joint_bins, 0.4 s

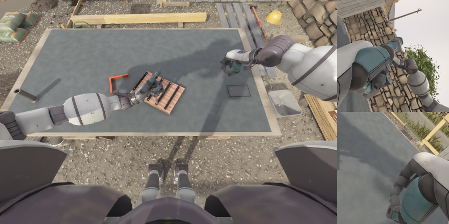R joints 55 73 -58 117 57 -47 23, 603 -327 173, 0 0 -100, 91 42 0, 0, tips 25 50 133, 29 64 134, 9 56 79. L joints 50 53 -82 107 18 47 125, 429 15 232, -49 -81 33, -87 49 -8, 0, tips 84 -118 98, 31 -45 82, 7 -42 72. Torso joints 534. Base. Head 0 68. Camera 130 0 725, 38 0 -93, 0 -100 0

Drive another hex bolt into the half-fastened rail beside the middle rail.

128 128 128 128 128 128 128 0 128 128 128 128 128 128 128 128 128 128 127 128 126 128 129 128 0 128 128 128 128 128 128 128 128 128 128 128 128 128 128 128
